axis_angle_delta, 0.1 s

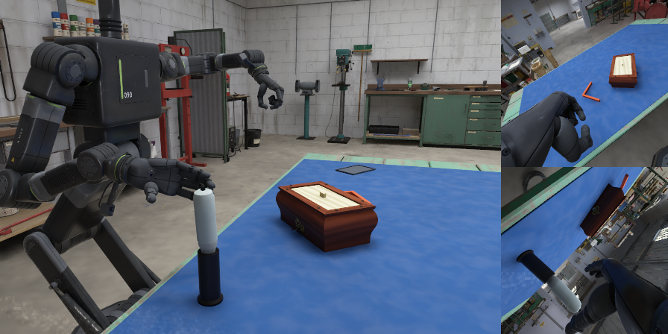R 446 -375 174, 81 -58 -8, 56 81 -19, 96, tips 15 -12 123, 21 105 124, 4 106 125, -13 107 121, -28 104 102. L 392 329 279, -4 -25 -97, -99 17 0, 2, tips 17 -35 106, 18 -59 108, 7 -44 74, -10 -41 66, -21 -39 60. Base. Camera 817 -965 401, -35 91 -24, 93 36 -1

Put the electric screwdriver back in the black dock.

done
